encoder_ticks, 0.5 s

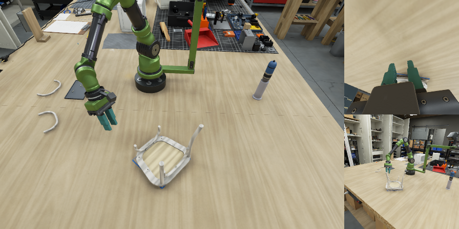R joints 33 20 4 119 20 45 46, 368 -121 78, 26 25 -93, -91 38 -15, 26. Camera 835 110 656, -68 1 -73, -2 100 3
2427,2278,2097,3401,2271,2559,2569,26

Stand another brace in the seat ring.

2519,2360,2038,3237,2039,2730,2315,26
